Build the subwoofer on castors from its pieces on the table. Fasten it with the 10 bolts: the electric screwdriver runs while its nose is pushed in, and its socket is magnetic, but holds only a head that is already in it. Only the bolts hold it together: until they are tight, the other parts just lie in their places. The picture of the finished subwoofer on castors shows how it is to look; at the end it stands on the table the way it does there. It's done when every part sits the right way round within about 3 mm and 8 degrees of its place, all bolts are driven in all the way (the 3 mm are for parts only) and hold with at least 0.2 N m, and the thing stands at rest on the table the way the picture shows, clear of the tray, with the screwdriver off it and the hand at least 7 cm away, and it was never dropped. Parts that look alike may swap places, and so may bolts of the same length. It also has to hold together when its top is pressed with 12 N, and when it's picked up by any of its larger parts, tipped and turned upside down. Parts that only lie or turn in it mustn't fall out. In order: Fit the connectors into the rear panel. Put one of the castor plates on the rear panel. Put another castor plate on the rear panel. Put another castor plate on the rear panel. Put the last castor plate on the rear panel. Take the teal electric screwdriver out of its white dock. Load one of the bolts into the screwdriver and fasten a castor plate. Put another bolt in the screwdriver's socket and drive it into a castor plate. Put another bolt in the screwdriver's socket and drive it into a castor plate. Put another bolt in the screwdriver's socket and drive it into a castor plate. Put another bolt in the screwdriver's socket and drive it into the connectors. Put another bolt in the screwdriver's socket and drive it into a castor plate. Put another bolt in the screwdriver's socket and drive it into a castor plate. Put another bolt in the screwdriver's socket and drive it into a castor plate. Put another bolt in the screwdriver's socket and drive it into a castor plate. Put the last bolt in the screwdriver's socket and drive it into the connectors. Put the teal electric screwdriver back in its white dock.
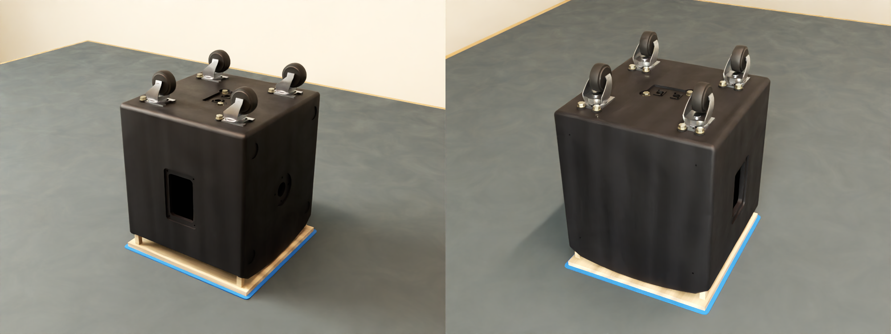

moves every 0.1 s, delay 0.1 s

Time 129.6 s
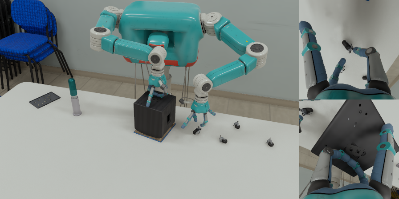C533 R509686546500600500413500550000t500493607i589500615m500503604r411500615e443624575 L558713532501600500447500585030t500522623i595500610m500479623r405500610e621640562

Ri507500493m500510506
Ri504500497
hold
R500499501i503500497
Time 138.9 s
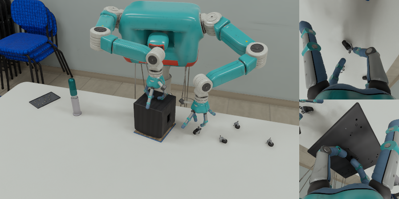C533 R506685541500600499407500537014t500485612i597500608m500513612r404500608e443624575 L558713532501600500447500585030t500522623i595500610m500479623r405500610e621640562

Rt500505500
Rt500502500m500499500
Rt500503498i498500502m500494496r501500501
Rt500507494i495500504m500487491r505500504
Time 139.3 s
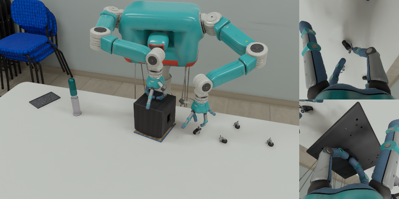C533 R506685541500600500407500537006t500490611i597500608m500509611r404500608e443624575 L558713532501600500447500585030t500522623i595500610m500479623r405500610e621640562

Rt500509493i495500504m500485489
Rt500499502i501500499m500505503r499500499
R500499501i504500497m500506504
R500501501t500498503
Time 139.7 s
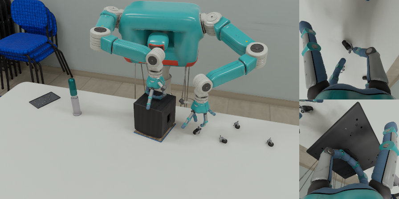C533 R506685541500600500407500537000t500493609i594500611m500505608r406500611e443624575 L558713532501600500447500585030t500522623i595500610m500479623r405500610e621640562

R501504500
R501504500
R500498501
hold
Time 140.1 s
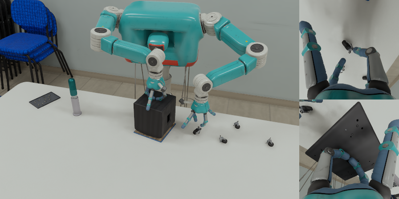C533 R506687541500600499407500537003t500492611i597500608m500508610r404500609e443624575 L558713532501600500447500585030t500522623i595500610m500479623r405500610e621640562

hold
hold
hold
hold
Rt500499501
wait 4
R500499501
R500499501500501500500
R500500502500504500500
